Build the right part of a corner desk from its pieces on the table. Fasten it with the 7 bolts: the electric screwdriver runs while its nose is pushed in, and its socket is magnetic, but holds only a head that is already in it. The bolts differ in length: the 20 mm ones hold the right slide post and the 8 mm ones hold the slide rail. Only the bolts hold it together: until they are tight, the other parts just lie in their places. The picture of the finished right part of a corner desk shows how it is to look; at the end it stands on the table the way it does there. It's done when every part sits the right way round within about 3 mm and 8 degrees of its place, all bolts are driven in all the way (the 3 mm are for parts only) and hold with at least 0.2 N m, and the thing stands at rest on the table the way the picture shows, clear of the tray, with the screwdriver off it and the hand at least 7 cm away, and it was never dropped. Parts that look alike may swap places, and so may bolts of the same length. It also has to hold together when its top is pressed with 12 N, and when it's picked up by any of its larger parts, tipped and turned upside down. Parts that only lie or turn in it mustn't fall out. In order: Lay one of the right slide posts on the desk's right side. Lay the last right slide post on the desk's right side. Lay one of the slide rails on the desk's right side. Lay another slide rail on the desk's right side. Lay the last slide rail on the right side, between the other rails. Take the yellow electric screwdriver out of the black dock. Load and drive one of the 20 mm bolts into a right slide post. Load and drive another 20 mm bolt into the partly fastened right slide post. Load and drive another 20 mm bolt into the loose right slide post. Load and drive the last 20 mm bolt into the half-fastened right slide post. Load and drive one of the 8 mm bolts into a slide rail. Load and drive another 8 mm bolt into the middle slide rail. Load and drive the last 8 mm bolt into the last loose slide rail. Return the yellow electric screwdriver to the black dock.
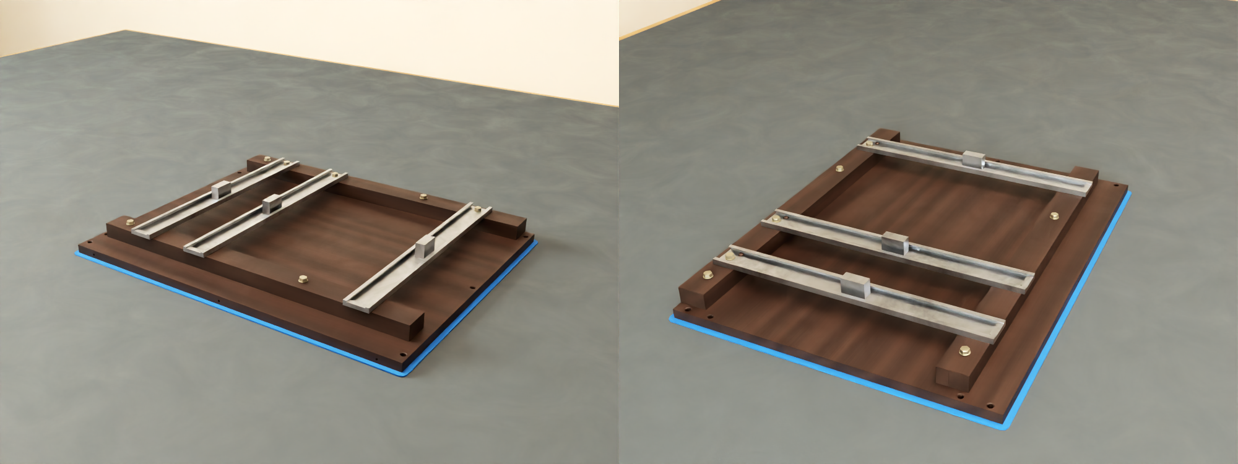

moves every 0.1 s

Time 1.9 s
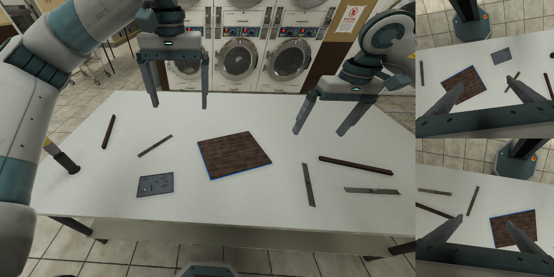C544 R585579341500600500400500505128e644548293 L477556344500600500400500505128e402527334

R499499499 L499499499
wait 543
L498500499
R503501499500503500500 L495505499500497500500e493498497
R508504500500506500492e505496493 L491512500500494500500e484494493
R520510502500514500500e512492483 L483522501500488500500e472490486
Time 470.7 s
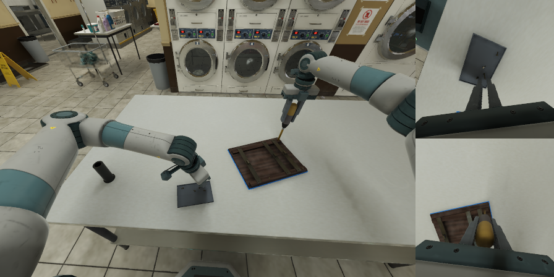C544 R594612399501600500600499494035e619545318 L491645333518597516436500577014e395570332

hold
R499503499
R499503499
hold
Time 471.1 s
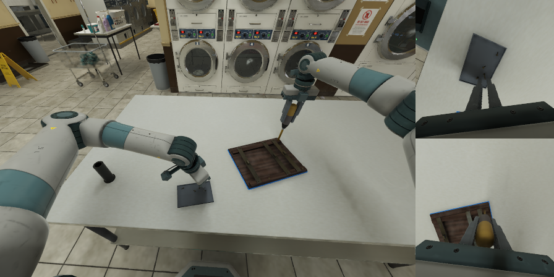C544 R594613400501600500600499494035e619546318 L491645333518597516436500577014e396570332

R499503499
L500499499
R499504499
hold
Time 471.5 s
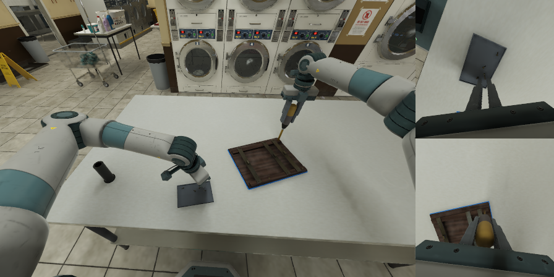C544 R594613400501600500600499494035e618546318 L491645333518597516436500577014e396570332

hold
hold
R499503499
hold
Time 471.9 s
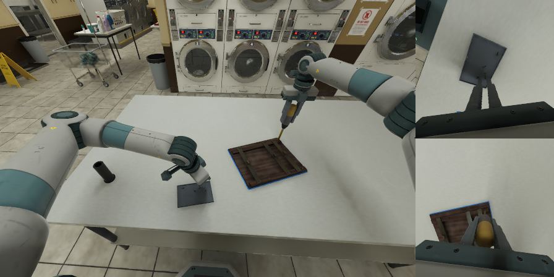C544 R594613400501600500600499494035e618546318 L491645333518597516436500577014e396570332

R499504499
hold
hold
hold
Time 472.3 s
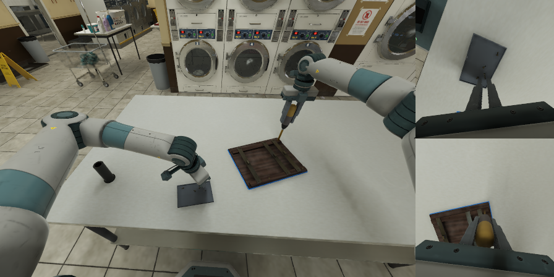C544 R594613400501600500600499494035e618546318 L491645333518597516436500577014e396570332

hold
R499504499
hold
hold
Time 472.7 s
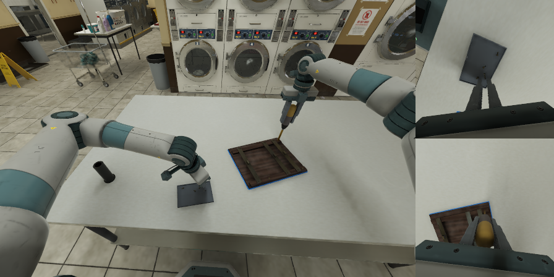C544 R594613400501600500600499494035e618546318 L491645333518597516436500577014e396570332

hold
hold
R499504499
hold
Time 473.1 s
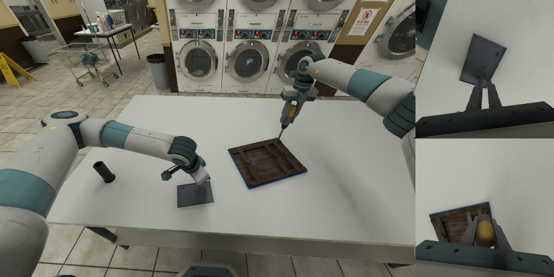C544 R594614400501600500600499494035e618546318 L491645333518597516436500577014e396570332

hold
hold
R499504499
hold
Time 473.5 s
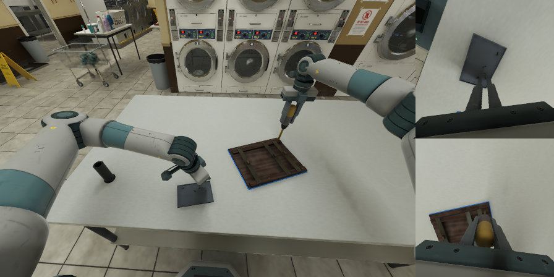C544 R594614400501600500600499494035e618546318 L491645333518597516436500577014e396570332

hold
hold
hold
R499504499
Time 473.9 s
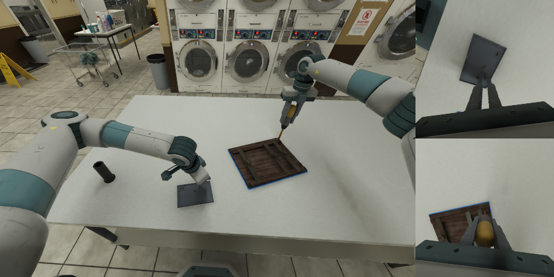C544 R594614400501600500600499494035e618546318 L491645333518597516436500577014e396570332

hold
hold
hold
R499504499
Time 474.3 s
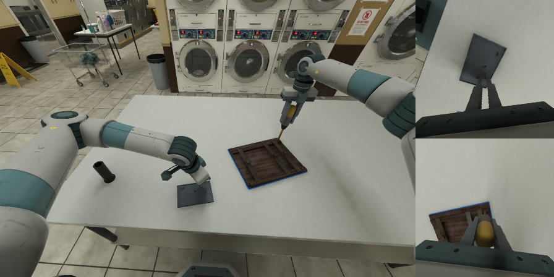C544 R594614400501600500600499494035e618546318 L491645333518597516436500577014e396570332

hold
hold
hold
hold
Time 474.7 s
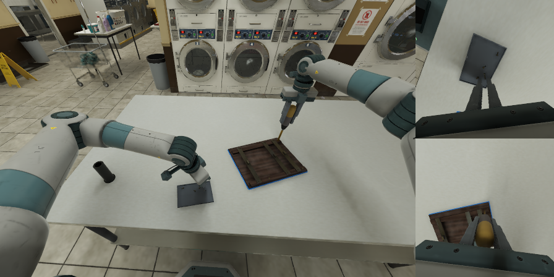C544 R594614400501600500600499494035e618547318 L491645333518597516436500577014e396570332

R499504499
hold
hold
hold
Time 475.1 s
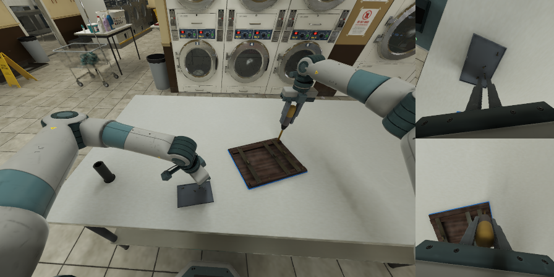C544 R594614400501600500600499494035e618547318 L491645333518597516436500577014e396570332

R499504499
hold
hold
hold
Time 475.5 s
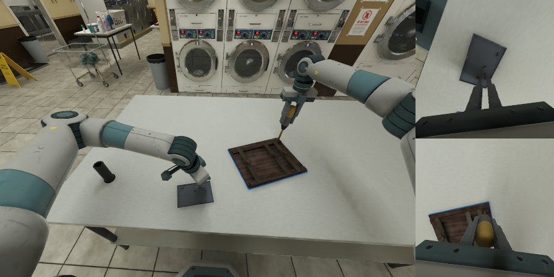C544 R594615400501600500600499494035e618547318 L491645333518597516436500577014e396570332

hold
hold
hold
R499504499501500500500
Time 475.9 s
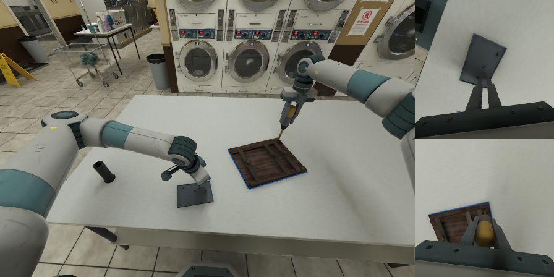C544 R594615400501600500600499494035e618547318 L491645333518597516436500577014e396570332

hold
hold
hold
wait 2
L500500500500500500497
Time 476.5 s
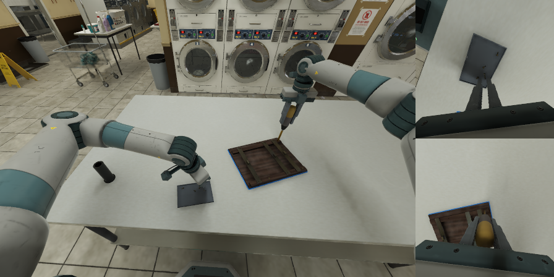C544 R594615400501600500600499494035e618547318 L491645333518597516436500577014e396570332

L500503500
L500506500
L500511500
L500513500
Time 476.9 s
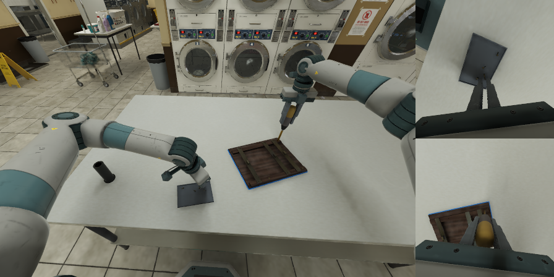C544 R594615400501600500600499494035e618547318 L491647333518597516436500577011e396571332

L499512500
L499509500500500500503
L499506500
L499504500500500500495
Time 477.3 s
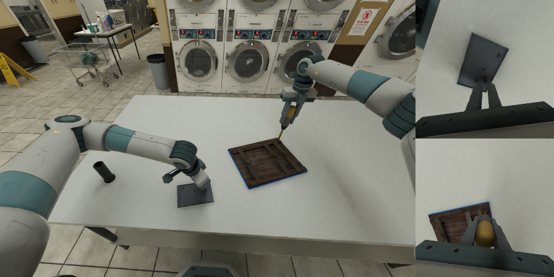C544 R594615400501600500600499494035e618547318 L491651333518597516436500577014e396573331

hold
hold
hold
hold
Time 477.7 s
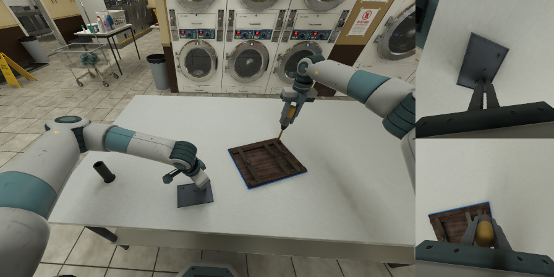C544 R594615400501600500600499494035e618547318 L491651333518597516436500577008e396574331

hold
hold
hold
hold
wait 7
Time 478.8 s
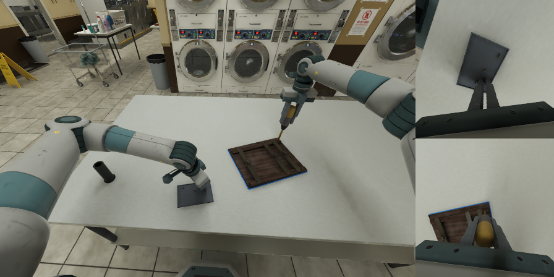C544 R594615400501600500600499494035e618547318 L491651333518597516436500577008e396574331

hold
hold
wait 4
L500500500500500500492
hold
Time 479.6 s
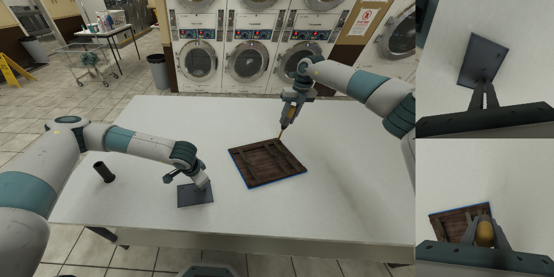C544 R594615400501600500600499494035e618547318 L491651333518597516436500577002e396574331

hold
hold
hold
hold
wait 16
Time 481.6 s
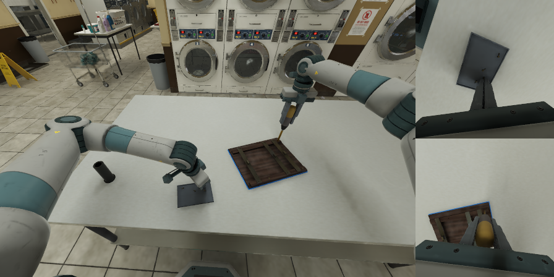C544 R594615400501600500600499494035e618547318 L491651333518597516436500577002e396573331

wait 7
L499499499
R499503499 L499495499
R499501498 L499490499
R499498499 L500481502499497498500
R499494499 L500476504497494496500
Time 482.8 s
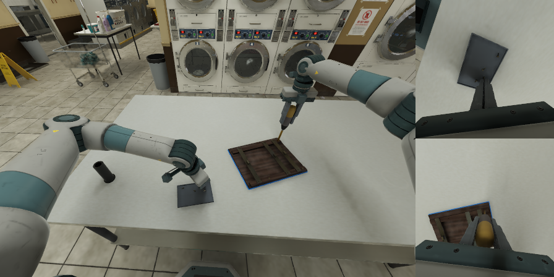C544 R594614400501600500600499494035e619547318 L491649333519597516435500576002e395572331

R497487499 L499475509495488492500
R493479498 L498478512492482488500
R484470495 L497484516489476484500
R472466492 L497488518486473482500
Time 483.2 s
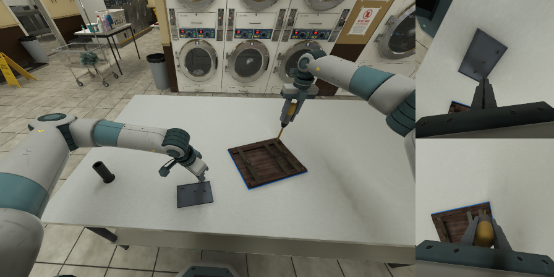C544 R592610399501600501600499494035e618544317 L491641336527596512424513564002e388570328

R459470488 L496491519484472481500
R448475488 L497491521482471481500
R441478487 L497491521481471482500
R438480485 L497491520480472482500
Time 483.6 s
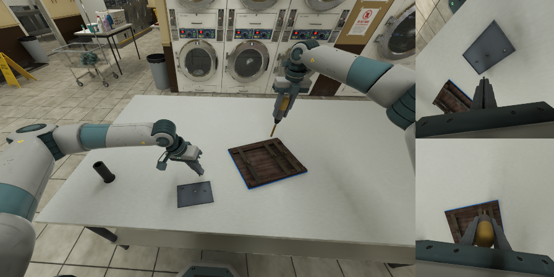C544 R578602396501600501600499494035e616540319 L490639343543590505414539533002e378574321

R437480484 L497490520479473483500
R436480483 L497490520477473483500
R436480483499500501500 L497489521476474484500
R436480482 L498490521474475485500
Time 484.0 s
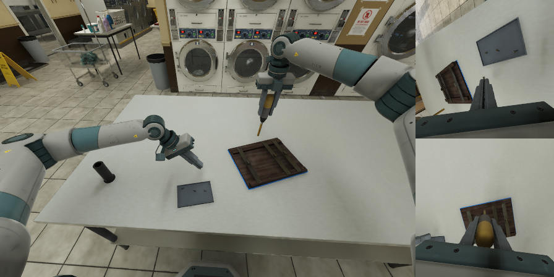C544 R558596391501600501600499494035e609537323 L489636349558581499419558495002e373578315

R436480482 L497490521473476485500e494510491
R436479482 L497491521472477486500
R436479483 L497490521471478486500
R436479485 L498490521470480487500
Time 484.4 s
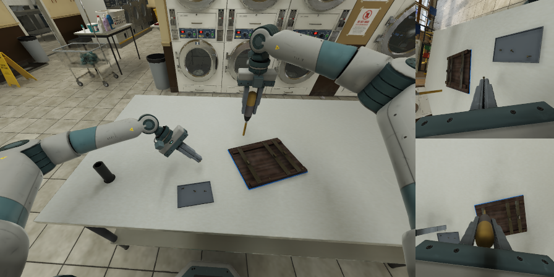C544 R538590386501600500600499494035e599533327 L488633356571570492434562457002e371581312

R436479484 L498489521469481488500
R436478483e455484511 L498489520468482488500
R437476482 L498489520467483489500
R437476481 L498489520467484489500
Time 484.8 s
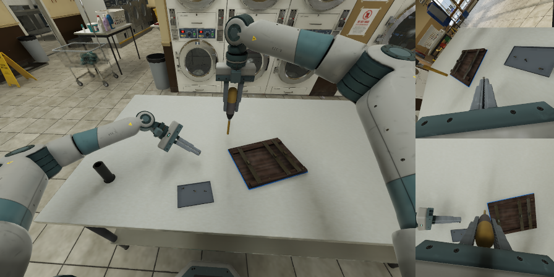C544 R518584381501600500600499494035e585528331 L488630363582555486454549425002e373586312

R436477482 L497489520466486490500
R436480483 L496490520466487491500
R440484485 L496491518467489492500
R446489486 L496491517470491493500
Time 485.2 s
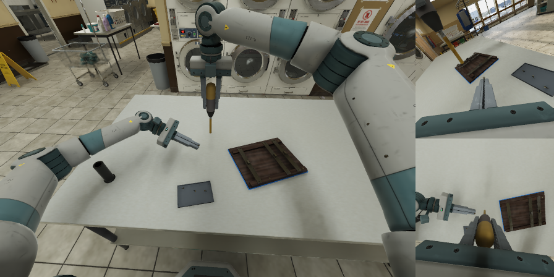C544 R497577376501600500600499494035e569523333 L486627370590540480471520407002e377590313

R459497488 L498492512477494494500
R472503491 L499495508484496496500
R486507495 L500496504
R495508497 L501498501
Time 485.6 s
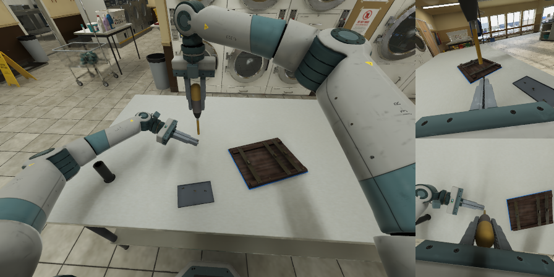C544 R486578373501600500600499494035e560523333 L486625374593530478477501403002e381592315

L501498500499499500500
R501502499
hold
hold
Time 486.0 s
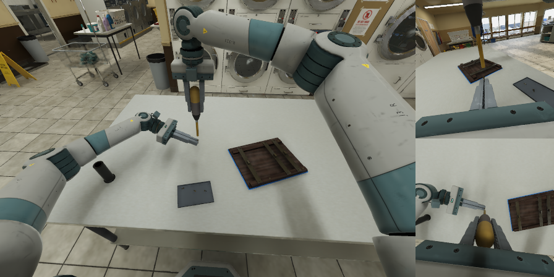C544 R486580373501600500600499494035e560524333 L486625374593530478477500403002e381592315

hold
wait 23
R501501499
R500505499
R500511501
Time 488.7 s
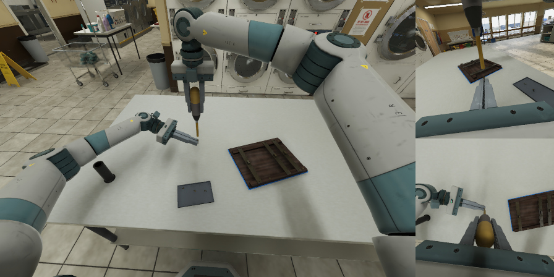C544 R485581373501600500600499494035e560524334 L486625374593530478477500403002e381592315

R500515502
R500515502
R500513500
R500508499
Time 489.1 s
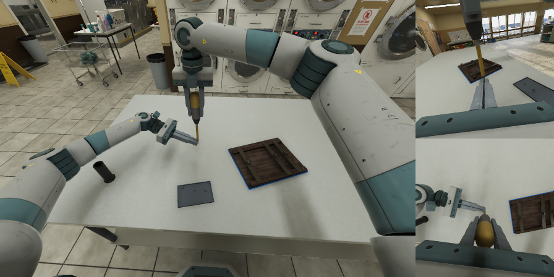C544 R485586374501600500600499494035e560527334 L486625374593530478477500403002e381592315

R501504499
R501502499
hold
R501500498
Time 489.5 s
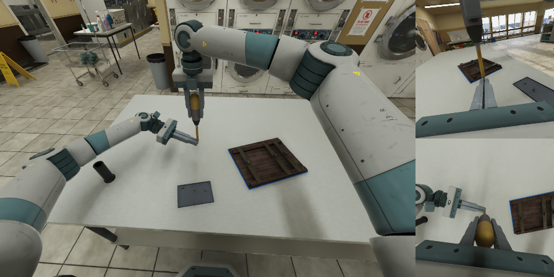C544 R485587374501600500600499494035e560528334 L486625374593530478477500403002e381592315

R500499497
R501498497
hold
R502498498
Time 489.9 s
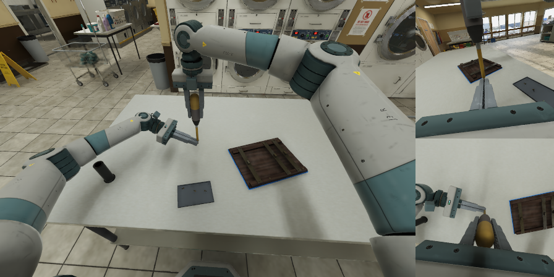C544 R485587374501600500600499494035e560528334 L486625374593530478477500403002e381592315

R503498498
hold
R503499499500501500500
R501499499500508500500
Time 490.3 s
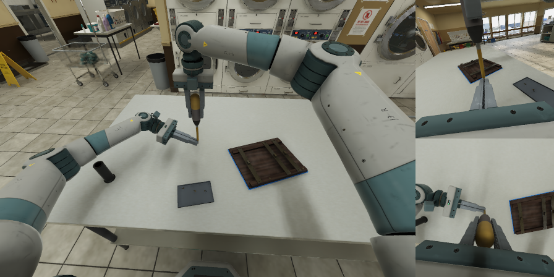C544 R485587374500600500600500494035e561528334 L486625374593530478477500403002e381592315

R501499499500517500500
R500498498500530500500
R500498498500541500500
R500498498500549500500
